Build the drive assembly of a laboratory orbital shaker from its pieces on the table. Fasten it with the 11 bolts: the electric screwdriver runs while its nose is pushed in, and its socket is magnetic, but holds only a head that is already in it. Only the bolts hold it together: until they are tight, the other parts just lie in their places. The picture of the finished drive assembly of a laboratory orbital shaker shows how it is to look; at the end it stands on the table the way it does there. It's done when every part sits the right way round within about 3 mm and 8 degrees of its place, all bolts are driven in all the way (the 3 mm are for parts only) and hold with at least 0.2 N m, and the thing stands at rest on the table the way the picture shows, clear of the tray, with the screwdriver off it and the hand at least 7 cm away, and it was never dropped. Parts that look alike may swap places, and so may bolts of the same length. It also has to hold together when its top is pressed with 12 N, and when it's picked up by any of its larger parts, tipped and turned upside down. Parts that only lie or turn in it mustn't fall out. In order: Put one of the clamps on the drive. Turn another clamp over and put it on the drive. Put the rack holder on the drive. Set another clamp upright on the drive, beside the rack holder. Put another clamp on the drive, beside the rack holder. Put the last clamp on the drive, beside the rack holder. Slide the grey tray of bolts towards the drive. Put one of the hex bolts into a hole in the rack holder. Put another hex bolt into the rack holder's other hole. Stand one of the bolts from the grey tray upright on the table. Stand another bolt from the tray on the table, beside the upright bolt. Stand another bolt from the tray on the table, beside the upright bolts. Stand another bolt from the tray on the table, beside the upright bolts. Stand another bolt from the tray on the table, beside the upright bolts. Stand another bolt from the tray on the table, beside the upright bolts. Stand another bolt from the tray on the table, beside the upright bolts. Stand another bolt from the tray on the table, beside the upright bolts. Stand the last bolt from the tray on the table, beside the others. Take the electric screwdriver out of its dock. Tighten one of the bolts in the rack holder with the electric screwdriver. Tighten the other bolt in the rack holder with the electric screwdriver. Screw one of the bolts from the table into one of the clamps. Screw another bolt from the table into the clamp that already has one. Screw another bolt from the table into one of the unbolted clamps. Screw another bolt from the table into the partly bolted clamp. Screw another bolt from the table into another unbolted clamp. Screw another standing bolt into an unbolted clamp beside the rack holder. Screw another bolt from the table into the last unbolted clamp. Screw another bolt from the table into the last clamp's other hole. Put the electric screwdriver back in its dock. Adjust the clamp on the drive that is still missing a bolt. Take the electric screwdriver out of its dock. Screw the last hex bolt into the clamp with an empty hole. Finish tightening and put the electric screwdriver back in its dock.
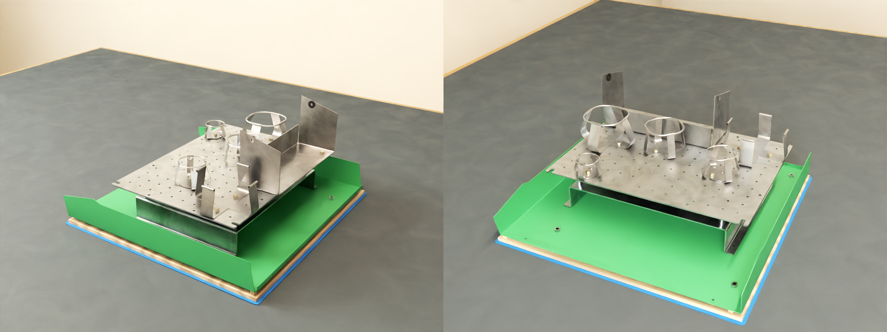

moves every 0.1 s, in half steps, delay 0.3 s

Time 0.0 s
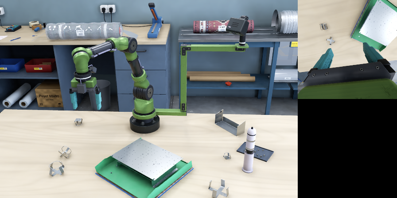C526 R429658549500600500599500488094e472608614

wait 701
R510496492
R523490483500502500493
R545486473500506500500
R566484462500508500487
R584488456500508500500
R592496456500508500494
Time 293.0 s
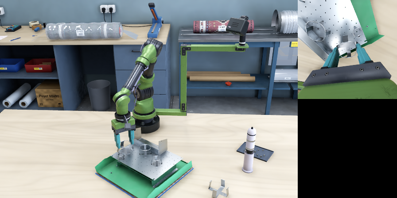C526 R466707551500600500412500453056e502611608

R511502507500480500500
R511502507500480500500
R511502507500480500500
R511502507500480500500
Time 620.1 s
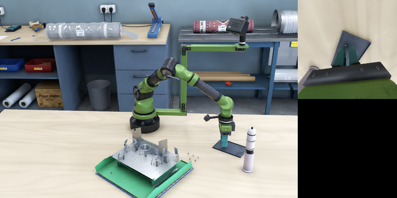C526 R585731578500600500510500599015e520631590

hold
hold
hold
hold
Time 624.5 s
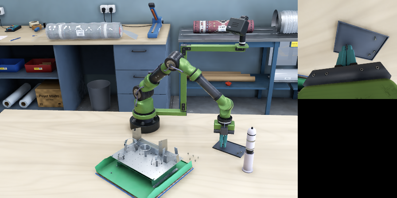C526 R584731578500600500597500476006e526626600

hold
hold
hold
hold
hold
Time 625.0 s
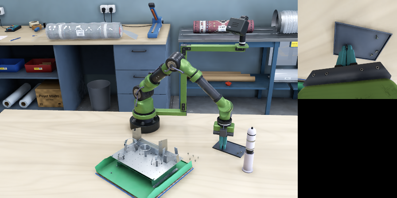C526 R583733578500600500596500471006e527627600

hold
R500502500500500500514
R500502500500500500505
hold
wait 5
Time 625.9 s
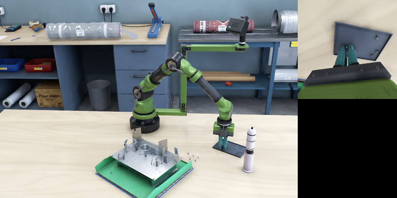C526 R583734578500600500596500471011e527627600

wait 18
R500492500
R499484502504500499500
R501486502514502495500
R503494503525502492504
R503500505534500490500
R503500505536500489500
R505498505539502488500
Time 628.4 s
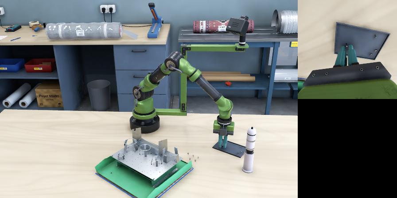C526 R584731578502600504596500471011e525626599

R504496507539502488504
R502496507539500488500
R503496505537500487500
R503496505537502487500
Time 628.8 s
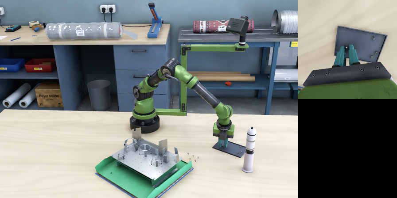C526 R584731579509595530595500470015e521632589

R503496505539502488500
R503496505539500488503
R503494505538500489500e485562463
R503494503536502489496
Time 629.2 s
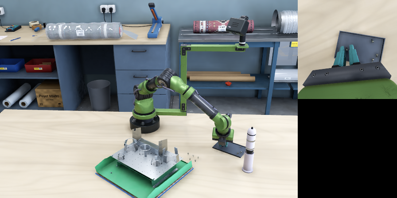C526 R585730580518582554595500469016e516641579

R501494502537502487500
R501494502532500490500
R502496501523500492506
R502496501512500495500
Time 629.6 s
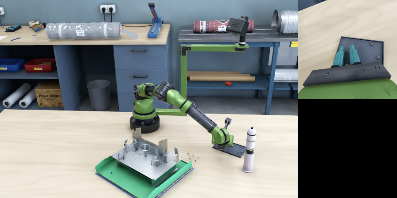C526 R585729581525562575595500468019e513654571

R500498500504500499500
R500500500
hold
hold
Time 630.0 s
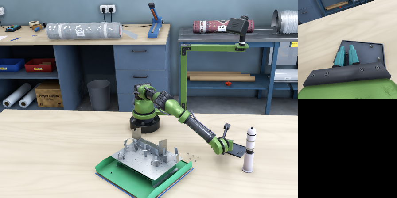C526 R586728582529546584595500468015e512662568

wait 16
R500500500500500500496
R496504501500496500500
R493508504500494500500
R495512503500494500500
R498514501
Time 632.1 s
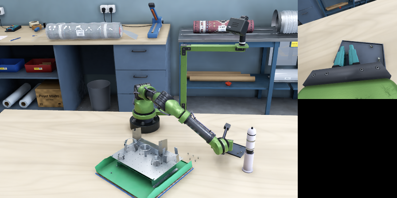C526 R586728582528546584595500468015e512662568

R498510499
hold
hold
hold
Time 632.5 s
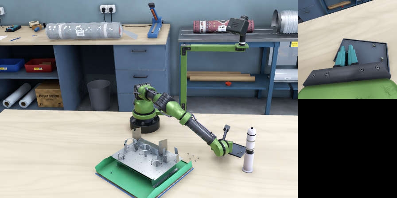C526 R585731582525546585596500472011e513664568

Re507494504
hold
hold
hold
hold
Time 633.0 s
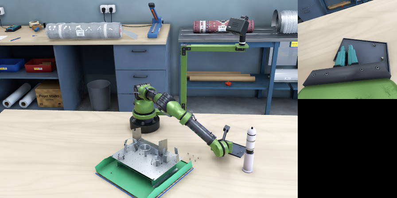C526 R585731582525546585596500472011e514664568

hold
R500502500500500500489
hold
hold
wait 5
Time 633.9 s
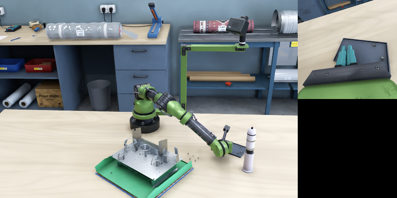C526 R585731582525546585596500472007e514664569

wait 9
R499500502
R499488502
R500474500
R491458495489500503500
R479450492478500506500
R466466487466500512500
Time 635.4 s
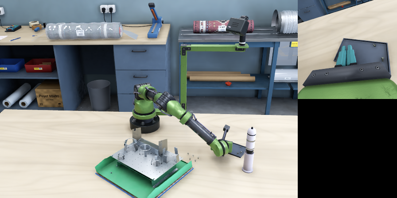C526 R584730582525546585596500472006e514663569

R457490484457500513500
R446504484446500517500
R437508481437502520500
R433510478432502523500
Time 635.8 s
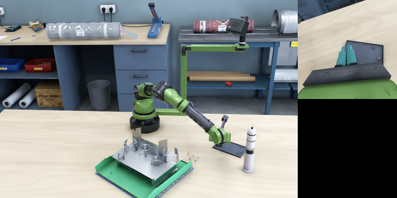C526 R581721580523559577596500471006e510648573

R434510476431500525500
R434506474432500523500
R434504474434502522500
R444506477443502520500
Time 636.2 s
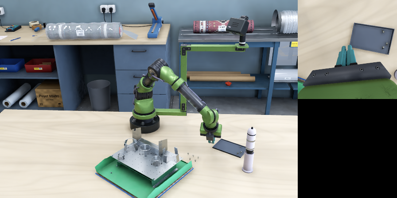C526 R568723576513589543595500470006e507627587

R457514484454500517500
R472528490468500510500
R485540496482500506500
R494540498
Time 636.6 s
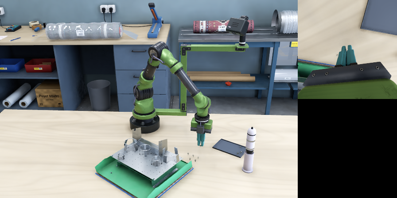C526 R554724571498600497595501469006e508614605

R498530499498500501500e515514483
R500516500
hold
hold
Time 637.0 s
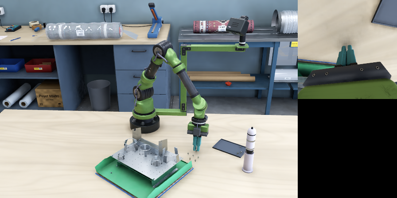C526 R550731570493598482595501469006e514615608

hold
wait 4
R502502501502502501514
R502502501502502501509
R500502500500500500500
